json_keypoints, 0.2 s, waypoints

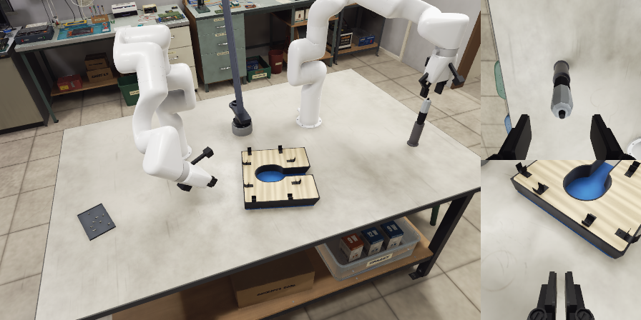R 417 -259 123, -28 63 -73, 92 39 -1, 8. L 397 670 265, 0 0 -100, 1 -100 0, 62. Camera 1276 -384 923, -74 21 -64, 32 95 -6
{"right": {"points": [450.5, -334.3, 210.4, 404.4, -264.9, 123.0, 430.6, -253.7, 122.6]}, "left": {"points": [396.4, 669.8, 384.7, 396.9, 628.8, 264.6, 396.2, 711.0, 264.7]}}

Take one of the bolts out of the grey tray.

{"right": {"points": [391.7, -410.7, 222.7, 387.4, -340.8, 124.2, 416.2, -345.5, 123.9]}, "left": {"points": [396.0, 670.0, 384.8, 396.5, 629.2, 264.7, 396.1, 711.4, 264.9]}}
